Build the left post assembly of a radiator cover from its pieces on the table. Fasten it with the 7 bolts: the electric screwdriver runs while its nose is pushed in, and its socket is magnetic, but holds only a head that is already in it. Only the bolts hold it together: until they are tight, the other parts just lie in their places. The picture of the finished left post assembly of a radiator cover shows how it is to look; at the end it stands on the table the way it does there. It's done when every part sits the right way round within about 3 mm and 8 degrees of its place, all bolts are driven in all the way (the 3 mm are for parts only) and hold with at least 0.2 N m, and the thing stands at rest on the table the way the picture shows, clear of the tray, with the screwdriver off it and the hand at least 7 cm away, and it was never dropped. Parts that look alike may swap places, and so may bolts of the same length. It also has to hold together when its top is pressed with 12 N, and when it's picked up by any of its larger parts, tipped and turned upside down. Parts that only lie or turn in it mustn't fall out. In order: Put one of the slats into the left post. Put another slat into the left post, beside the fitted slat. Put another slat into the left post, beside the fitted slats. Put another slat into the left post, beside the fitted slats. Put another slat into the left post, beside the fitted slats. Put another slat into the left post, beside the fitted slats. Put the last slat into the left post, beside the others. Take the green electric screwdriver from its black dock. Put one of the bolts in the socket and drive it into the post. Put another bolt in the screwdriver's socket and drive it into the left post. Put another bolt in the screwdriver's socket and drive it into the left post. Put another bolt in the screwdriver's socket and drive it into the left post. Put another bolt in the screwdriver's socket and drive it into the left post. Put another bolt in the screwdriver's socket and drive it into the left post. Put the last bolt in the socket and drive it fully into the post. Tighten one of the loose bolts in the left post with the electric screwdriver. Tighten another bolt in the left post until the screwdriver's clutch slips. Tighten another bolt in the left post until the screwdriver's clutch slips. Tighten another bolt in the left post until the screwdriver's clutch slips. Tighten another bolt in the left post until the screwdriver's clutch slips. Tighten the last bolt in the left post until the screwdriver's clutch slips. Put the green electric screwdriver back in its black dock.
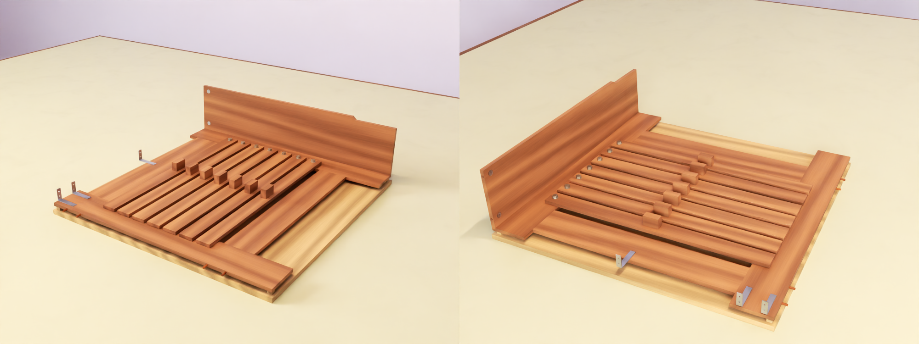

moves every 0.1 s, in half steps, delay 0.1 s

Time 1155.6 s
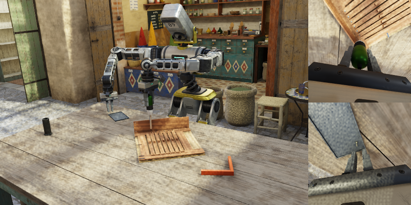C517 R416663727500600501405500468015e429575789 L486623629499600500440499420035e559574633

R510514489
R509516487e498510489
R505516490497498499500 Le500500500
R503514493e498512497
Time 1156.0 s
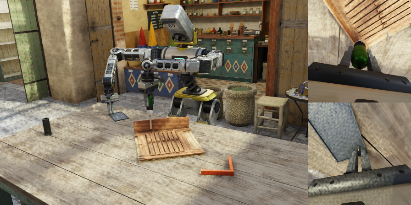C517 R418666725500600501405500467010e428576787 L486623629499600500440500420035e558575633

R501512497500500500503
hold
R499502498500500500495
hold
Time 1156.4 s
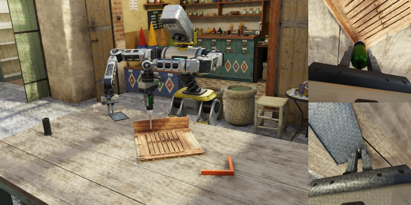C517 R418668724500600501406500467012e428578786 L486623629499600500440499420035e558575633

hold
hold
R499502498498500501495
hold
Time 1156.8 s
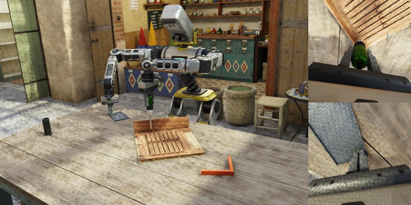C517 R418668724500600500406500467002e428578786 L486623629499600500440499420035e558575633

R500502500500500500500
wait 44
R500496500 L500494500
R503478498 L500474500
R507462493494496499500e507502522 L500448500
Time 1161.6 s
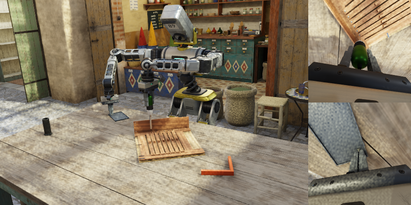C517 R418667724500600500406500467002e428578786 L486623629499600500440499420035e558575633

R510468486477482491500 L497424502e491464508
R514480481462468482500e518512553 L491418513
R519486481456462476500 L478434540502500503500e481464515
R524488482455462472500 L466462569506500506500
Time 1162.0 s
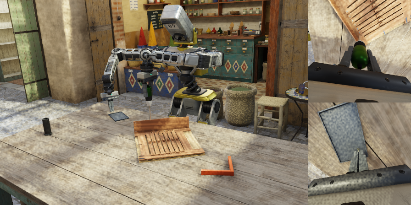C517 R420661721508599485411500455002e430578794 L486608630499600500440499420035e556568635

R525482479458462468500 L458478586505498508500
R527484480459460467500 L455496593507500510500
R529480482463462465500 L453504597509500511500
R526480485469466467500 L456510598511500514500e474510515
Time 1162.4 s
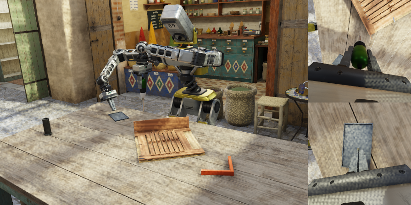C517 R426658717537584462428501431002e432580797 L477603647493600504440499420035e550566639

R515486490481480481500 L459512598517500522500
L459514595523500528500
R502500499499498498500 L456518595524500530500
L453522593521500529500e489538505
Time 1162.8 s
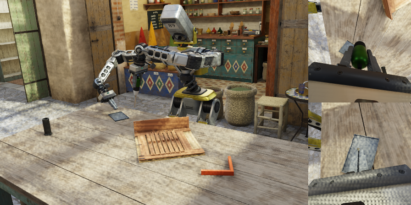C517 R429655714556571457439500420002e430582793 L467606669478596516440500420035e547571640

R500500500500500500500 L453522590520500527500
L459520584520500527500
L466518572517500522500
L472524556513500516500
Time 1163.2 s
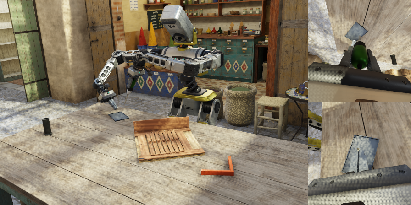C517 R429655714556571457440500420002e430582793 L457611689459586530440499420035e544580642

L472530542
L474534529
L477532520
L482524512
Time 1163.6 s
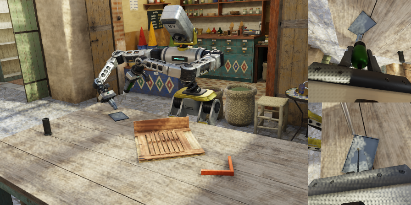C517 R429655714556571457440500420002e430582793 L451618699453581535440500420035e539586646

L492512505
hold
hold
hold
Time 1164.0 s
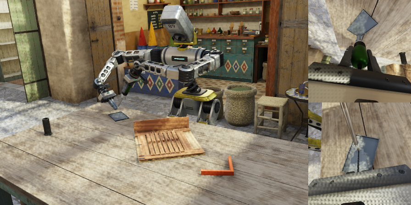C517 R429655714556571458440500420002e430582793 L449621701453581535440500420035e537588648

hold
hold
L500498500501500502500
hold
L500498500
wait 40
L496502500
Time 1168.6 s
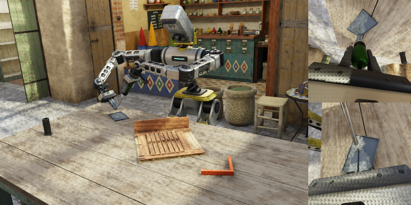C517 R429655714556571458440500420002e430582793 L448621701453581535440500420035e538588648

L492506503
L493506504
L495504503
R500498500 L497506502
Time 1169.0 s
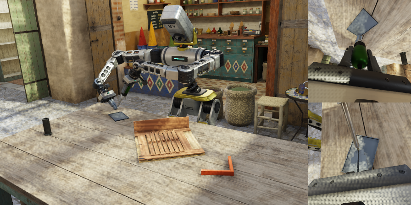C517 R429655714556571458440500420002e430582793 L447623701453581535440500420035e537589649

L498506501e498496501
L499504503
L499502503
L497502502
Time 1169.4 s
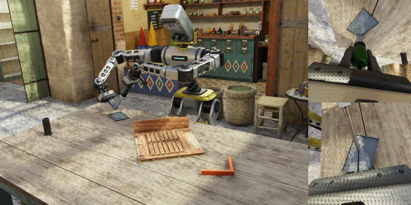C517 R429655715556571458440500420002e430582793 L447624702452581535440500420035e536588649

hold
L497500499
L496500498
L498502497
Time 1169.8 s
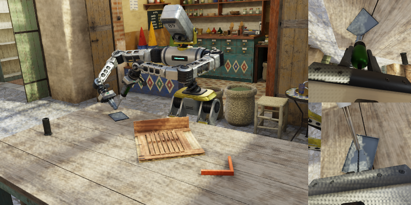C517 R429655715556571458440500420002e430582793 L446624701453581535440500420035e536589650

L502504496
L504504500
L504504502
L502504503
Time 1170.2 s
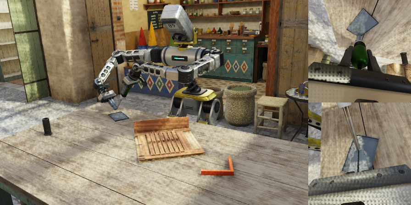C517 R429655714556571458440500420002e430582793 L447624701452580536440500420035e537589649

L500502504
L498500504
L495500503
L496500500
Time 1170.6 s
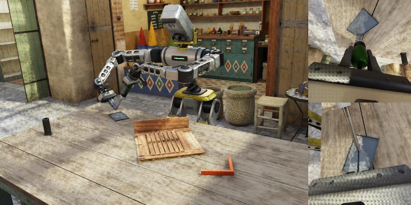C517 R429655715556571458440500420002e430582793 L447624702452581535440499420035e537589649

L496502498
L498502497
hold
hold
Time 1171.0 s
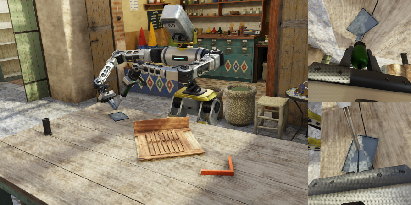C517 R429655714556572458440500420002e430582793 L446624701453580536440500420035e536589650

L500504500
L497506502
L495506503
L494508506
L494508506
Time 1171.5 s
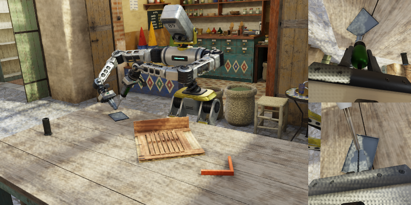C517 R429655715556572458440500420002e430582793 L446624702453581536440500420035e536589650

L494506506
L494506506
L494506506
hold
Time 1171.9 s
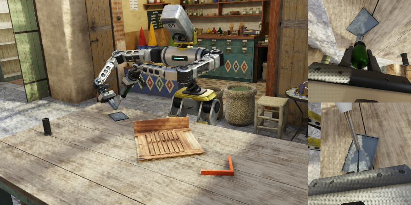C517 R428655715555572458440500420002e430582793 L445625702453581535440500420035e535589651

hold
L498502501
L500500500
L503496498
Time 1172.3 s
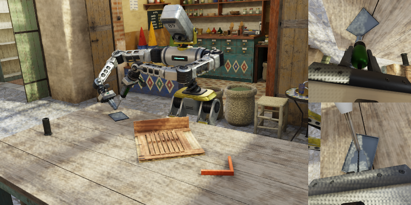C517 R428655715555572458439500420002e430582793 L445625702453581535440500420035e535589651

L505496497
L504496500
hold
L500498500
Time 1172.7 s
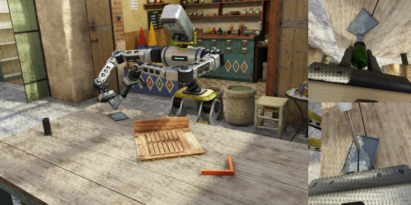C517 R429655714556571458440500420002e430582793 L446625702452581535440500420035e536589650

hold
hold
hold
hold
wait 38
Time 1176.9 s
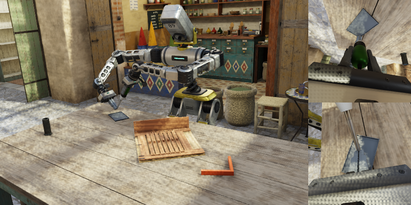C517 R429655714556571458440500420002e430582793 L446625702452581535440500420035e536589650

hold
hold
R500500500500500500515
hold
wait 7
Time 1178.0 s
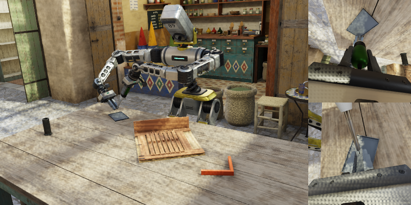C517 R429655714556571458440500420017e430582793 L446625702453581535440500420035e536589650

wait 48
L502494499
L509480492
L518466484
L523462473499500498500
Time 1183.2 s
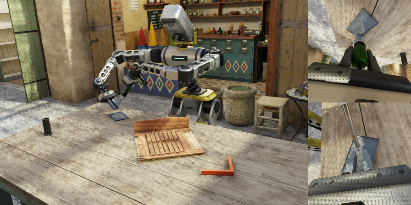C517 R429655714556571458440500420017e430582793 L448622701453581535440499420035e537589649

L523464466498500497500
L524472444493500493500
R503498498 L527478423489500486500
R511488484 L527482409487500484500e518466484
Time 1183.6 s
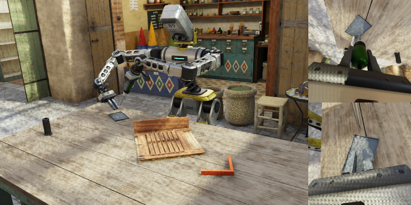C517 R429655714556571458440500420017e430582793 L453615690456584531440499420035e541584645

R518478465499500498497e495502489 L526482404487500484500
R531478442497500495507 L529480405486500483500e514466489
R540482426496500493500 L530476407488500482500
R542478411494500494500 L531470404486500483500
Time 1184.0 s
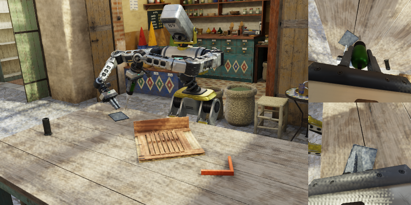C517 R434651705558569457440500420014e429582790 L459611670469592523440499420035e545578641

R543482408496500493496 L530478399485500481500
R541480405494502494500 L530478399485500481500
R539480406494502494500 L532480403483500480500
R542480406496500493500 L536478401480500477500
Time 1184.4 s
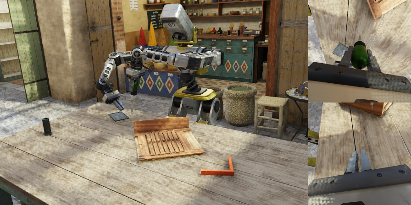C517 R445646681561564454440500420009e426583772 L467606645485598511440500420035e546569641

R542480406496500493500 L538478404480500477500
R541484405495500496500e506504420 L548488424486500483500
R541486405495500496497 L553504446491500489500e533494481
R542486404494500494500 L539540475
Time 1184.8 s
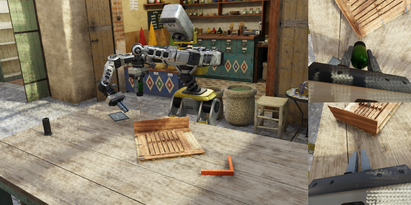C517 R453643663564561452440500420007e427584759 L476604629498600501440500420035e545566642

R542488406494502494495 L518572498
R536488412496502493500 L506580506499500498500
R532488420496500493500e530506428 L505566504
R528492437495500496500 L504548502e506522494
